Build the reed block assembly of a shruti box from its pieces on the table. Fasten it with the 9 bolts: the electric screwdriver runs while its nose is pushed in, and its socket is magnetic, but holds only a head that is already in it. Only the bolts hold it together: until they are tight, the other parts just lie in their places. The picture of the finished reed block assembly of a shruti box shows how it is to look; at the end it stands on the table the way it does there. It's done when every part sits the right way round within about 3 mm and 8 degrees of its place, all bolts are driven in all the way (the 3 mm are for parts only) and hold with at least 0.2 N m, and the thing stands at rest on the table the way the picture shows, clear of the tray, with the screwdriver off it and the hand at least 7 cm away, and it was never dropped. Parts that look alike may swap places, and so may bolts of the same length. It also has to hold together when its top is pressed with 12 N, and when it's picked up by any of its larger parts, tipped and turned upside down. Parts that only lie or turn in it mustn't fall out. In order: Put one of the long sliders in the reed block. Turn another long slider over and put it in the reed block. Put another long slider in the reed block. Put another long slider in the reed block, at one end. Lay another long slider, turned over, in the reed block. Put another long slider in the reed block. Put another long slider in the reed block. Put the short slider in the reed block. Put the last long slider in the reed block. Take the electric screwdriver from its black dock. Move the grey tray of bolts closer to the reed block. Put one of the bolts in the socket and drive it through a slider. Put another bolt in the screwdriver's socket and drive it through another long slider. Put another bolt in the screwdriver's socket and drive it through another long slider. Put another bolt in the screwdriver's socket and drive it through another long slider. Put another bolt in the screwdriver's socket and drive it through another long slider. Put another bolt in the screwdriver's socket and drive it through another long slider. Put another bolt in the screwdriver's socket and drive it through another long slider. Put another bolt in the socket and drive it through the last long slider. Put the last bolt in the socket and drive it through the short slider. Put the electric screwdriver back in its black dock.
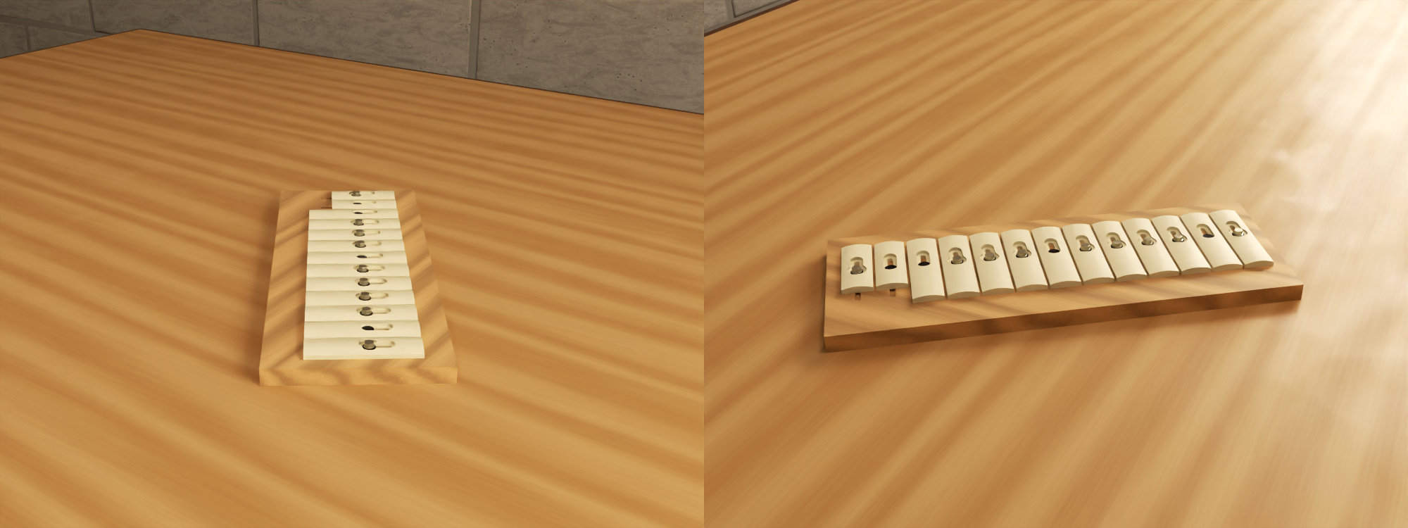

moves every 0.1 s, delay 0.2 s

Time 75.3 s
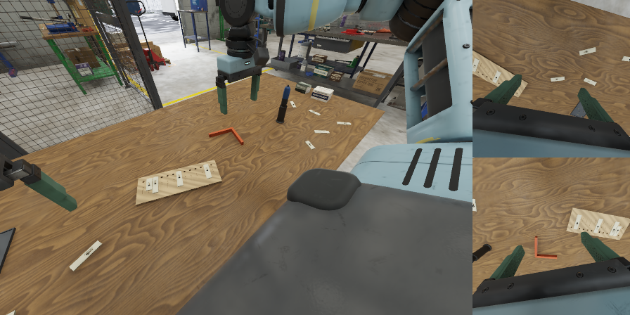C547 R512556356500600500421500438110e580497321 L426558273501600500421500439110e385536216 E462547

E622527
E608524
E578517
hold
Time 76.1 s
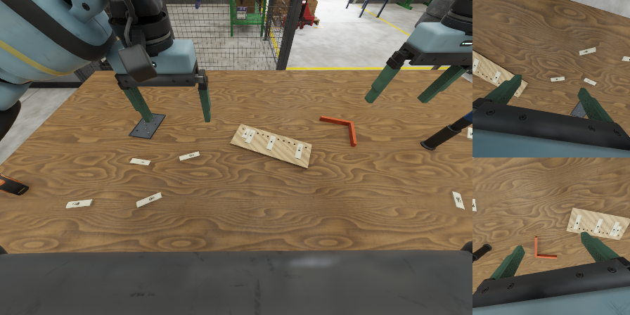C555 R588553323500600500400500499110e620494253 L469554310500600499400500500110e402533290 E500555

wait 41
L499500499
L489503496500498500500e486494493
L477507491500495501494e471488484
Re500500500 L468512485500493501500e462485477
L465518481500491500496e457484470
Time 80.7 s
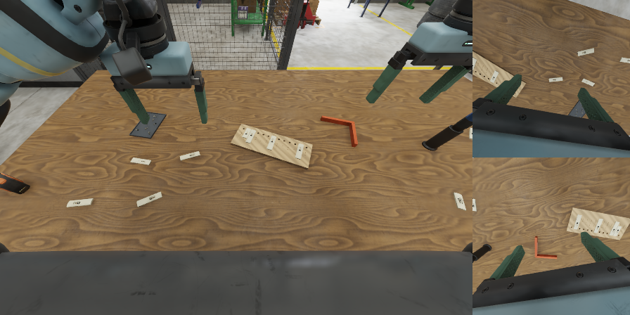C555 R588553323500600500400500500110e620494253 L466556309500600499400500498110e400532289 E500555

Re500504500 L465526482499490501500e460490469
L468529486500490501497
L473539487499490501500e473515478
L480540490500491500496
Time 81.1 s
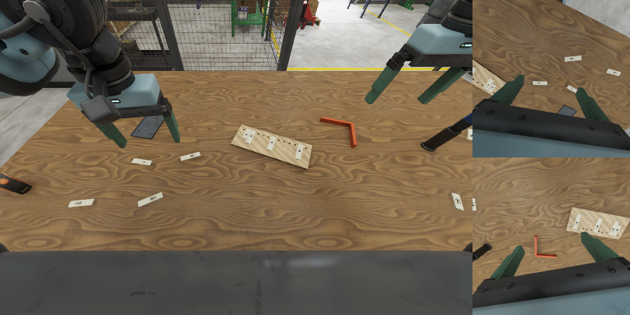C555 R588553323500600500400500500110e620493253 L451565301498600499401498484098e383526277 E500555

L482544489499492501500
L482545489500492501497
L481545489500491501500
L481543490500491501500e486516481
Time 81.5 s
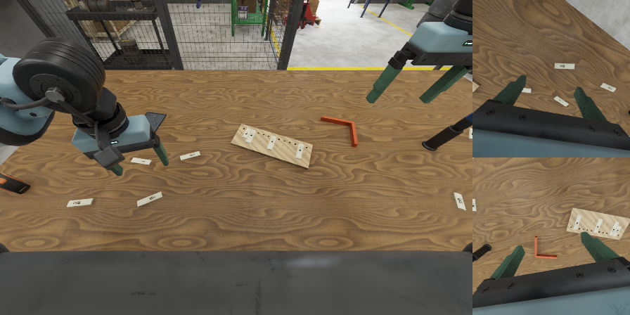C555 R588553323500600500400500500110e620494253 L441583296498600498404497471091e373534268 E500555

L484539492500492500500
L488535493500493500500
L492529496
L496521499500499500503
